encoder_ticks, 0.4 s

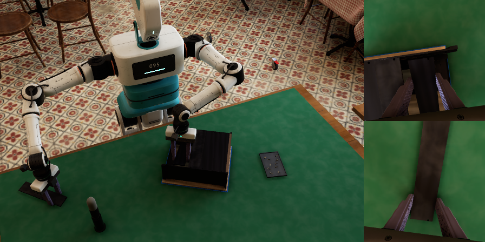R joints 92 79 -116 76 -83 67 -52, 399 -584 773, 0 0 -100, -73 68 0, 52. L joints 96 15 -103 93 -90 73 48, 467 3 865, 11 -6 -99, -51 -86 0, 52. Torso joints 331. Base. Camera 1451 -347 2160, -66 24 -71, 36 93 -2
3089,2948,731,2912,1099,2807,1461,52,3138,2215,873,3106,1019,2880,2594,52,331,0,0,2048

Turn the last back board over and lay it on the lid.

3087,2948,729,2912,1099,2804,1461,42,3157,2206,891,3091,1045,2906,2583,42,331,0,0,2048
